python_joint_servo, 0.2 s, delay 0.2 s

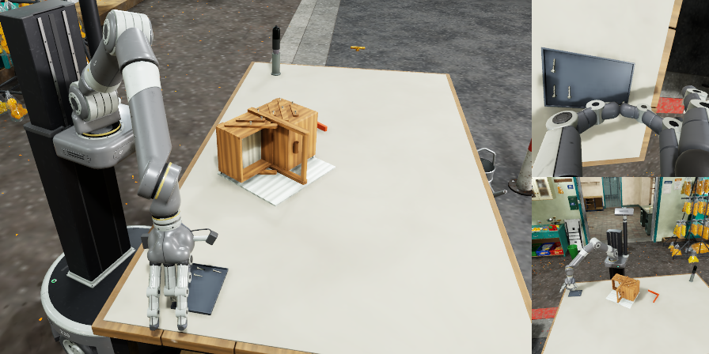R joints 16 43 -23 88 10 48 7, 631 -354 37, 17 -12 -98, 38 -91 17, 0, tips 0 -12 158, 30 106 171, 0 8 160, -30 107 170. Torso joints 630. Base. Camera 1168 -934 855, -40 73 -55, 88 48 0
arm.servo_j([0.278, 0.752, -0.396, 1.529, 0.172, 0.846, 0.130])
arm.gripper.move(0.000)
arm.move_thumb(0.000, -0.012, 0.158)
arm.move_index(0.030, 0.106, 0.171)
arm.move_middle(0.000, 0.008, 0.160)
arm.move_ring(-0.030, 0.107, 0.170)
torso.move(0.630)
base.move(0.000, 0.000, 0.000)

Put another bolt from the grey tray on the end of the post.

arm.servo_j([0.270, 0.742, -0.401, 1.537, 0.168, 0.848, 0.138])
arm.move_thumb(0.000, -0.010, 0.157)
arm.move_index(0.030, 0.109, 0.169)
arm.move_middle(0.000, 0.006, 0.159)
arm.move_ring(-0.030, 0.109, 0.169)
